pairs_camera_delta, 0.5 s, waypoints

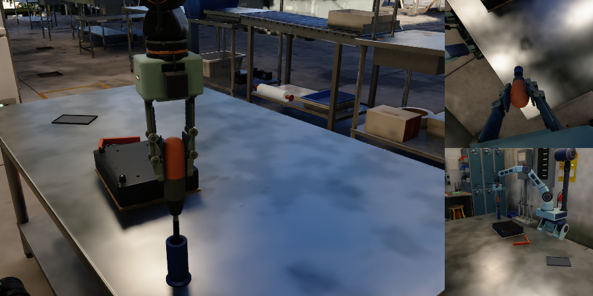R -82 27 710, 1 93 38, 93 -14 34, 36. Base. Camera 532, -1 -92 -38

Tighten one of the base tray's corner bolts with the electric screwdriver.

position x=-1 y=-39 z=-16 rotation rx=+0.0 ry=+0.1 rz=+0.4 grip=-9 | base forward=+0 left=+0 turn_left=+0.0
